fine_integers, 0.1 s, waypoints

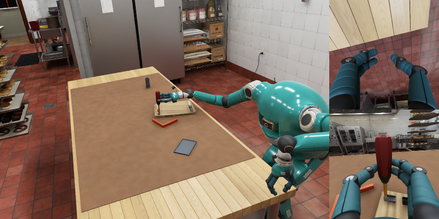R 622 -601 900, 100 -8 -1, -8 -100 1, 24, tips 0 -20 145, 12 21 146, -12 20 147. L 410 399 831, 0 0 -100, -96 27 0, 29, tips 0 24 145, 12 -22 146, -12 -23 146. Base. Camera 1092 1041 1669, -26 -85 -45, -94 33 -7
62167,-60089,89995,21822,-726,21684,2401,0,-2035,14532,1152,2104,14590,-1151,2047,14664,41025,39885,83126,-18936,25047,-46,2927,0,2386,14546,1151,-2230,14636,-1152,-2271,14641,0,0,0

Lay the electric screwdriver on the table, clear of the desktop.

62186,-60113,90359,21947,-495,21695,962,0,295,13510,1152,198,13883,-1152,45,13864,41057,39837,83139,-18964,25049,-50,2999,0,2377,14549,1152,-2323,14630,-1151,-2281,14636,-3,-11,0
